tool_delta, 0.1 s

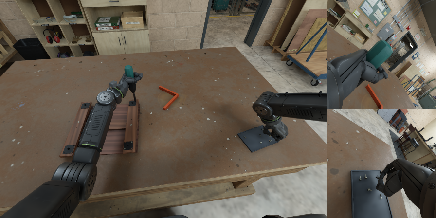R 464 566 336, 0 100 0, 92 0 -38, 0, tips 15 34 91, 16 44 91, 6 37 56, -9 35 50, -18 34 45. L -100 408 565, 93 -1 37, 37 8 -93, 0, tips 14 -38 97, 19 -20 92, 6 -34 63, -8 -32 62, -19 -31 60. Base. Camera 595, 0 76 66, 100 0 0

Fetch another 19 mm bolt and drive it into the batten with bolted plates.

R501500500500500500500t500503499i500497498m500500500r500500500l500500500 L494501499500502499500t508484493i503516484m500500496r500498493l501498490 B500500500
